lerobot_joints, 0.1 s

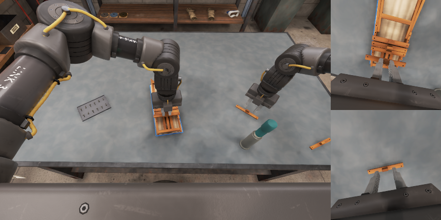R joints 87 48 -115 88 -62 -1 -9, 519 -412 43, 0 0 -100, -66 -75 0, 36. L joints 91 -3 -112 91 -68 1 11, 465 -7 90, -1 -1 -100, 13 -99 0, 17. Torso joints 743. Base. Head 0 58. Camera 118 -2 664, 53 0 -85, 0 -100 0
{"right_j1.pos": 86.6, "right_j2.pos": 47.8, "right_j3.pos": -115.3, "right_j4.pos": 87.5, "right_j5.pos": -62.0, "right_j6.pos": -1.1, "right_j7.pos": -8.5, "right_grip.pos": 33, "left_j1.pos": 90.9, "left_j2.pos": -2.7, "left_j3.pos": -111.8, "left_j4.pos": 90.7, "left_j5.pos": -67.8, "left_j6.pos": 1.1, "left_j7.pos": 10.8, "left_grip.pos": 15, "t1.pos": 742.9, "forward.pos": 0.0, "left.pos": 0.0, "turn_left.pos": 0.0, "pan.pos": -0.1, "tilt.pos": 58.0}

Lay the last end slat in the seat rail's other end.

{"right_j1.pos": 86.6, "right_j2.pos": 47.9, "right_j3.pos": -115.3, "right_j4.pos": 87.6, "right_j5.pos": -62.1, "right_j6.pos": -1.1, "right_j7.pos": -8.6, "right_grip.pos": 33, "left_j1.pos": 89.4, "left_j2.pos": -3.7, "left_j3.pos": -112.4, "left_j4.pos": 89.1, "left_j5.pos": -67.2, "left_j6.pos": 0.0, "left_j7.pos": 10.8, "left_grip.pos": 8, "t1.pos": 742.8, "forward.pos": 0.0, "left.pos": 0.0, "turn_left.pos": 0.0, "pan.pos": -0.1, "tilt.pos": 58.0}
